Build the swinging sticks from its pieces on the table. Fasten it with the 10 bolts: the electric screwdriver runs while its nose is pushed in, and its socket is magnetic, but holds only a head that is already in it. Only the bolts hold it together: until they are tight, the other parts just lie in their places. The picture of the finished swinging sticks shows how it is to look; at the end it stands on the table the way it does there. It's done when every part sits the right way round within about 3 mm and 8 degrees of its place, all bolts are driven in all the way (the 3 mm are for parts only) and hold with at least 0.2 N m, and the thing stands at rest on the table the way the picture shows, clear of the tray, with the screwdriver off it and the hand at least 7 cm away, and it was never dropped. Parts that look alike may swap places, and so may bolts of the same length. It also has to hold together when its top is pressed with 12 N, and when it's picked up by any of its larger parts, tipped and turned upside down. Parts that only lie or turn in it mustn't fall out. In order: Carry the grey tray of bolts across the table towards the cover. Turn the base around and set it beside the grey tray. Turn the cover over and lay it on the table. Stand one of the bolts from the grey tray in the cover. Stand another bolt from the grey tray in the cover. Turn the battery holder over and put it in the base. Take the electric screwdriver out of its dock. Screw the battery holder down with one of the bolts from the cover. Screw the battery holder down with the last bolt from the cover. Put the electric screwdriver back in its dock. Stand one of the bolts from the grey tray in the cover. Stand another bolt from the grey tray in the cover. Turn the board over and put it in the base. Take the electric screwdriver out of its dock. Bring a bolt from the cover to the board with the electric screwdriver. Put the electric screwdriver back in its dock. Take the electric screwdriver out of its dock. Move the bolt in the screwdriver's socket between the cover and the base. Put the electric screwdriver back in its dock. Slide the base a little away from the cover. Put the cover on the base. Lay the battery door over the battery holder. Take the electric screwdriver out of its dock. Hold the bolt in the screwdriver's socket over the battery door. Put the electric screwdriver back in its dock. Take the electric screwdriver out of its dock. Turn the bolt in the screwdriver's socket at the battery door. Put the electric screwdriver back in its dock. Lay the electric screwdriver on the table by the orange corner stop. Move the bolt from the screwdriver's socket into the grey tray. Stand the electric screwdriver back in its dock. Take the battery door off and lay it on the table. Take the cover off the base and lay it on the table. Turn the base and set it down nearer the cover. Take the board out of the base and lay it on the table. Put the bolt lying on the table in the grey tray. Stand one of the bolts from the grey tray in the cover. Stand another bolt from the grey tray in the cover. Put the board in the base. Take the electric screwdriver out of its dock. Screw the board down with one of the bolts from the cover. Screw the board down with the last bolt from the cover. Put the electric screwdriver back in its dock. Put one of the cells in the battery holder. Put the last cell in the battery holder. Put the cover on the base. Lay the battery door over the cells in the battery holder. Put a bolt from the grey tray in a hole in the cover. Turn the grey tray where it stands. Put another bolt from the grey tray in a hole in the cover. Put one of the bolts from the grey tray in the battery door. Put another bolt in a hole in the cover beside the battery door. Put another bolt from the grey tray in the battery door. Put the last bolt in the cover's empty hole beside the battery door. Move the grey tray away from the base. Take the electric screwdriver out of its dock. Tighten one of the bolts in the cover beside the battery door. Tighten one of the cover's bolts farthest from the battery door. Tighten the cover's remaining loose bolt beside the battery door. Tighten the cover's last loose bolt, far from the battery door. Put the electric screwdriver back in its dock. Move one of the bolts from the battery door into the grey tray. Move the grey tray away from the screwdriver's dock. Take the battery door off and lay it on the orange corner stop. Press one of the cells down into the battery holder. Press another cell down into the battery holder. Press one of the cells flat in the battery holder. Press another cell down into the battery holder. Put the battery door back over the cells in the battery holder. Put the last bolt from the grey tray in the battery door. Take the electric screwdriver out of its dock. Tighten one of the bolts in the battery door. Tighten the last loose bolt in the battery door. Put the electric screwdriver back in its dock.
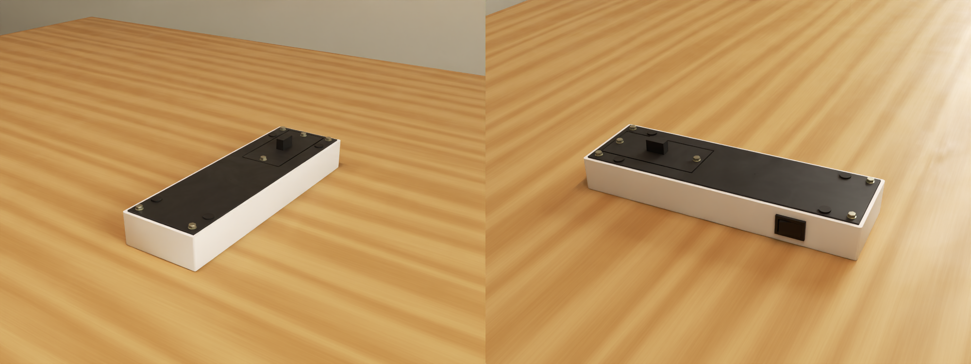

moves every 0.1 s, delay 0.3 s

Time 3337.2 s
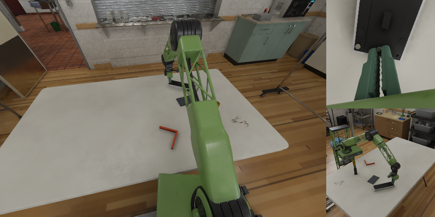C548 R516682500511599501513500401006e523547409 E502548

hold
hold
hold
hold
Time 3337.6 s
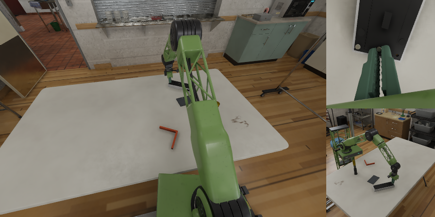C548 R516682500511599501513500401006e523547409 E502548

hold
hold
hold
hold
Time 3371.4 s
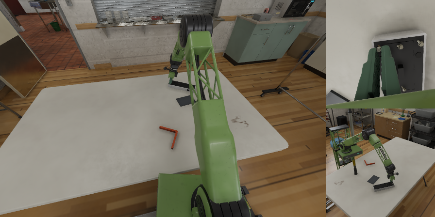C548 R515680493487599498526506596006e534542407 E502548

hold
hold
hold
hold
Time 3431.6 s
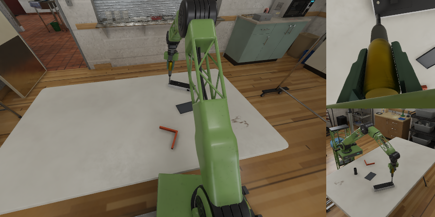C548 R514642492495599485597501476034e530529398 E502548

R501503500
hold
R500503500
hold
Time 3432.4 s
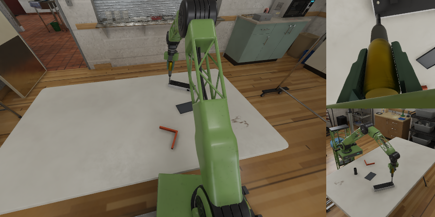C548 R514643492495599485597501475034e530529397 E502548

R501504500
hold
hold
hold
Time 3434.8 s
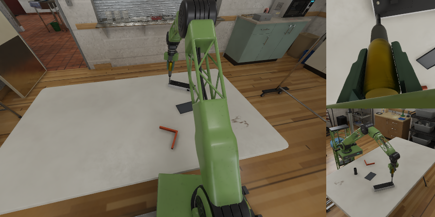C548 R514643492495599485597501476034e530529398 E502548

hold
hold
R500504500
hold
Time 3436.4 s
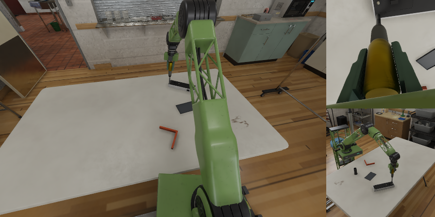C548 R514644492495599485597501476034e530530398 E502548

R500503500
R500500501
R501497501500500500500
R502498500501500502500
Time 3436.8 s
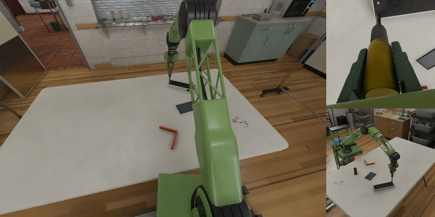C548 R514644492495599485597501476034e531530398 E502548

R504499498502500503500
R505498498502500503500
R506498498501500503500
R507499497501500504500
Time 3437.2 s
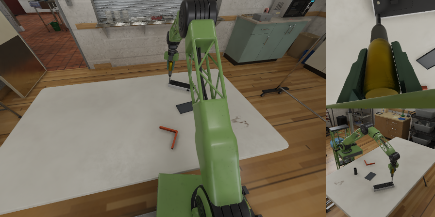C548 R514643492494599485597502476034e531529398 E502548

R509499497502500505500
R510499496502500506500
R510499496502500505500
R510500497502500505500
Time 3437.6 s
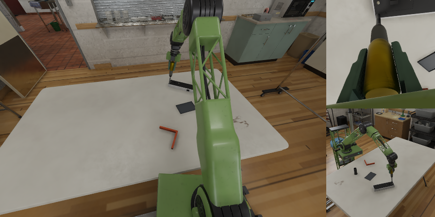C548 R516643491487598488597510476034e535526396 E502548

R510500496503500506500
R510500496503500506500
R510500496502500505500
R510501496502500506500
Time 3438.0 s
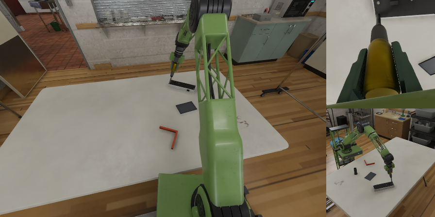C548 R520643490477597492595520477034e541524394 E502548

R509502497502500507500
R509501497502500506500
R508503498502500507500
R508503497503500507500
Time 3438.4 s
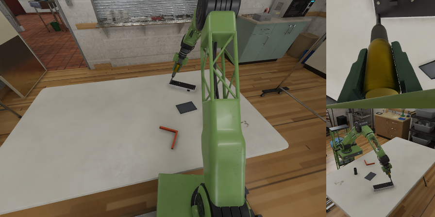C548 R524644488467594496592531478034e547521392 E502548

R508504497503500508500
R508503497503500508500
R509503497503500507500
R507500497502500506500
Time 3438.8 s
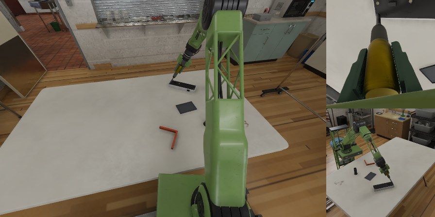C548 R528645487458591499589541479034e552521392 E502548

R506496498501500504500
R501492499500500500500
R495486500498500495500
R490479503496500490500
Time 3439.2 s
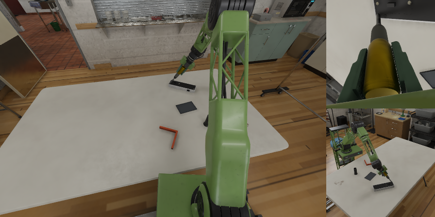C548 R531647486448586503584551481034e558521392 E502548

R487475506496500487500
R488479505496500488500
R490485503497500491500
R494491502
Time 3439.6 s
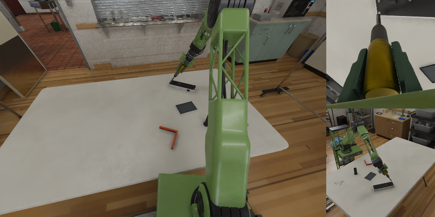C548 R530641486454589500587545479034e555519390 E502548

R497495501499500499500
hold
R500500500500500500500
hold
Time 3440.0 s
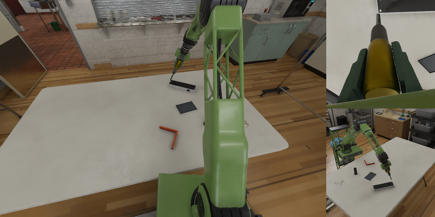C548 R525634488466594496592532478034e548517389 E502548

hold
R500499500
hold
hold
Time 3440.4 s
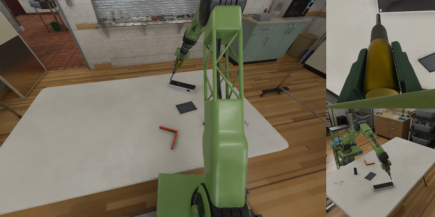C548 R525634488467594496592531478034e548517389 E502548

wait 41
R501499500
R509499500500500498500
R520499499499501496500
R532500499498501495500
R541501499497500494500
R545500498497501492500
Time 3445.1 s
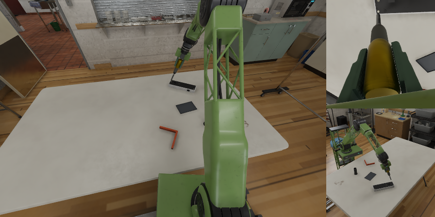C548 R528634488469595495593529477034e548517389 E502548

R547498498497501491500
R547498498497501492500
R548500499497501492500
R543498499497501492500
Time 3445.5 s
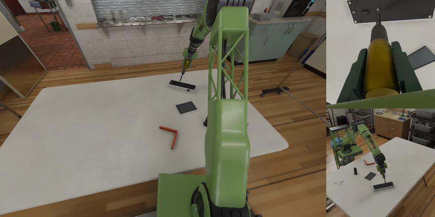C548 R546635487479597492595519475034e554518389 E502548

R536497500497501493500
R528498500498500494500
R520499500499500496500
R511499499
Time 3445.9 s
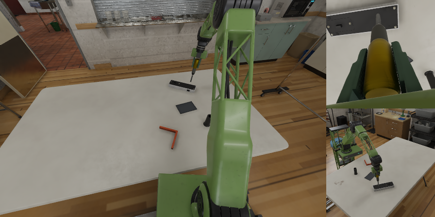C548 R566634486490599487596506473034e561519390 E502548

R506500500500500499500
R502499500
hold
hold
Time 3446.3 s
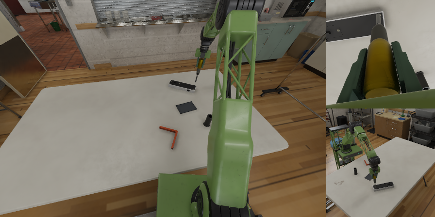C548 R574635486495599486596501473034e565521391 E502548

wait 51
R498501503497500499500
R496504507493500497500
R494509512490500496500
R492510514488500495500
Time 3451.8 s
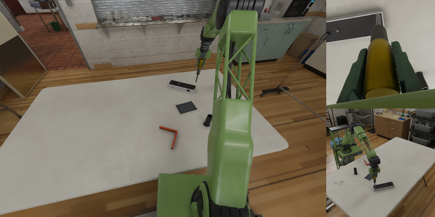C548 R574634486495599485596500473034e565521391 E502548

R493509512490500495500
R495507509492500497500
R498501505495500498500
R499502504
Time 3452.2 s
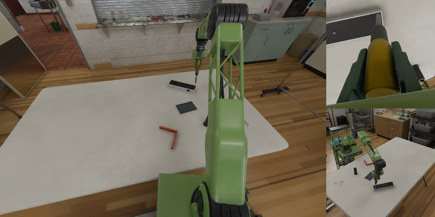C548 R571638491501595470596490473034e562533401 E502548

hold
hold
hold
hold
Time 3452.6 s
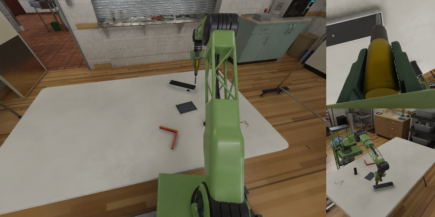C548 R570640493504593464596486474034e560541407 E502548

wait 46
R500502497
R500504494
R500502495
R500500498
hold
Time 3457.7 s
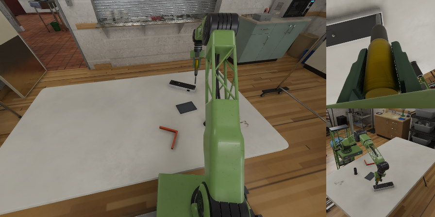C548 R570640493504593464596486474034e560541407 E502548

R500500500
hold
hold
hold
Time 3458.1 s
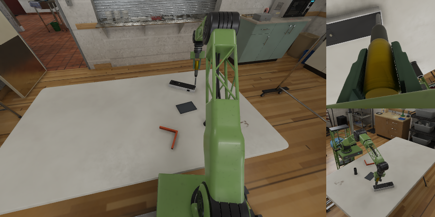C548 R570641492504593464596486474034e560540406 E502548

hold
hold
hold
hold
hold
R500499499
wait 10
R499499500
hold
hold
hold
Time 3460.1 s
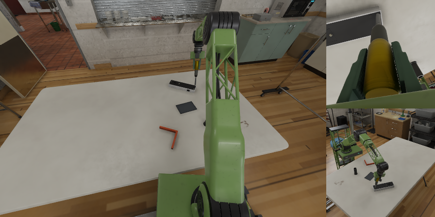C548 R570642491504593464596486474034e560540406 E502548

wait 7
R500500500
R501501500
R501502500
R501502499
R500502499
R500503499
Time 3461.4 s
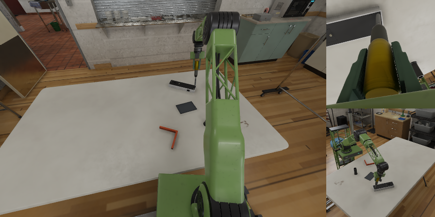C548 R570642491504593464596486474034e560540406 E502548

hold
R499500500
hold
R500502499
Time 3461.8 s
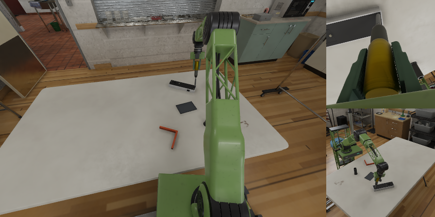C548 R570642491504593464596486474034e560540406 E502548

hold
hold
hold
hold
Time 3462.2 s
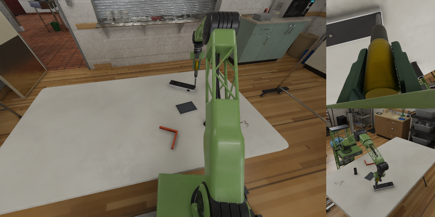C548 R570642491504593464596486474034e560540406 E502548

hold
hold
hold
hold
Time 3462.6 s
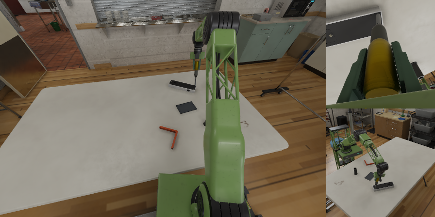C548 R570642491504593464596486474034e560540406 E502548

R500501499499495501500
R500499499498488503500
R501499499497484504500
R501500500498482504500
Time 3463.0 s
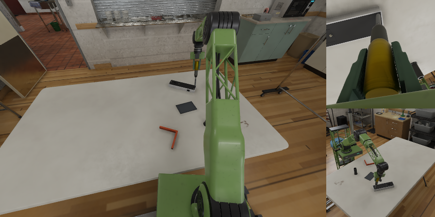C548 R570642491504593464596486474034e560540406 E502548

R501500500498482503500
R501500500498483503500
R501501500498483504500
R502501500498482504500
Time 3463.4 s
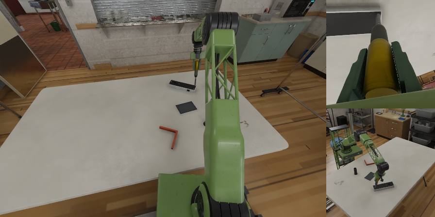C548 R570642491507593463600491497034e559540406 E502548

R501501500498482504500
R501501499498483504500
R501501499498483504500
R501501500498483504500
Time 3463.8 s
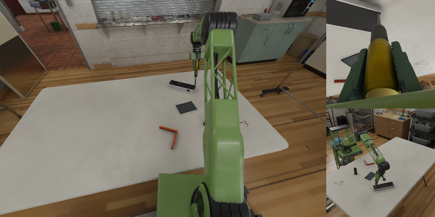C548 R571642491513592464597496524034e557540406 E502548

R501502500498488503500
R501503500499495501500
hold
R500501500
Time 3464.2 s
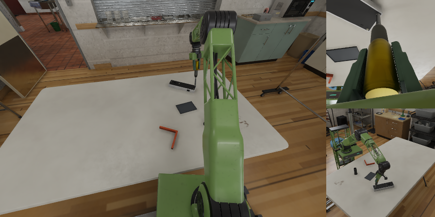C548 R572642491517592466587502549034e556539406 E502548

hold
R500502499
hold
hold
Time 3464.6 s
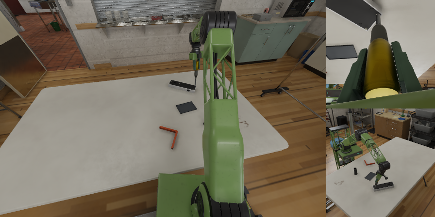C548 R572642491518592466584503553034e556539406 E502548

hold
hold
hold
hold
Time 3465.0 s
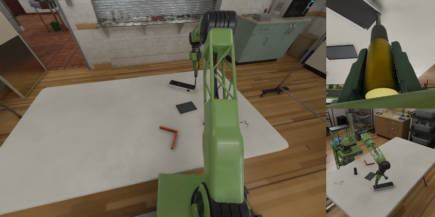C548 R572642491518592466584503553034e556539406 E502548

R501502499
R503500495503501502500
R505499491507501504500
R506497487509500505500
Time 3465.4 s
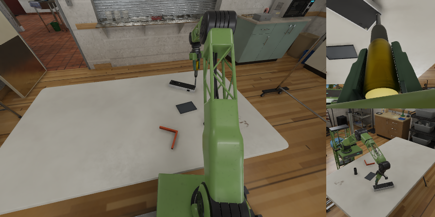C548 R572642491518592466584503553034e556539406 E502548

R505500487509500504500
R504499486510501503500
R504500487509500503500
R503500491505500502500
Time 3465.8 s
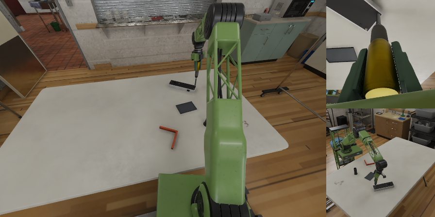C548 R573642488513596475584503554034e559531400 E502548

hold
hold
R500498500
hold
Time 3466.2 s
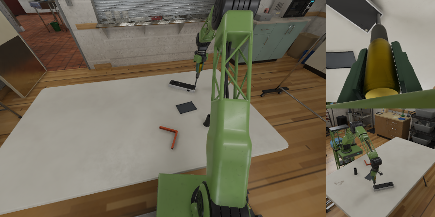C548 R575642483508599488584500554034e561520391 E502548

hold
hold
hold
hold
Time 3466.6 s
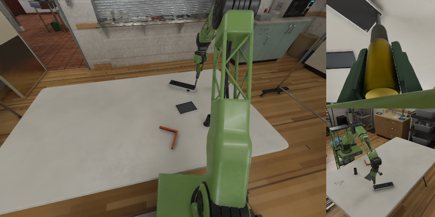C548 R575642483508599487585500553034e561521391 E502548

hold
hold
hold
hold
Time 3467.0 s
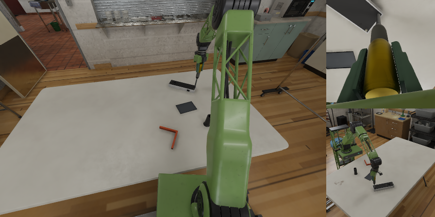C548 R575642483508599487585500553034e561521391 E502548

hold
hold
hold
hold
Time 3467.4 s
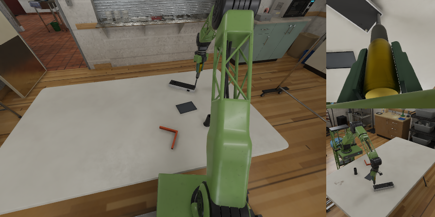C548 R575642483508599487585500553034e561521391 E502548

hold
hold
hold
hold
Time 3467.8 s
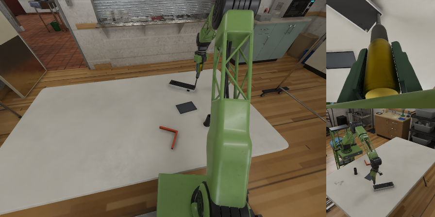C548 R575642483508599487585500553034e561521391 E502548

hold
hold
hold
hold
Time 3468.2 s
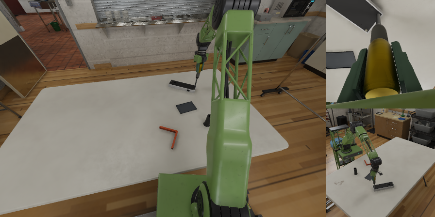C548 R575642483508599487585500553034e561521391 E502548

hold
hold
hold
hold
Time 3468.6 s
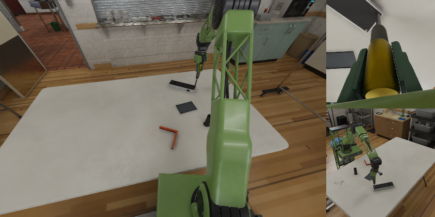C548 R575642483508599487585500553034e561521391 E502548

hold
hold
hold
hold
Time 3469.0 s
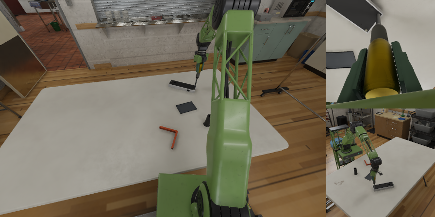C548 R575642483508599487585500553034e561521391 E502548

hold
hold
hold
hold
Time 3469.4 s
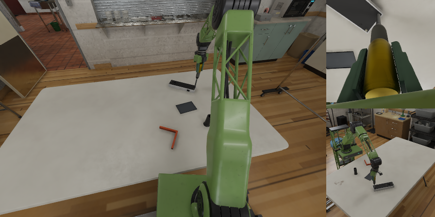C548 R575642483508599487585500553034e561521391 E502548

hold
hold
hold
hold
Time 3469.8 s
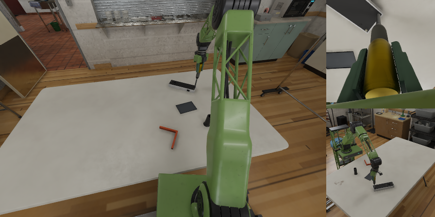C548 R575642483508599487585500553034e561521391 E502548

hold
hold
hold
hold
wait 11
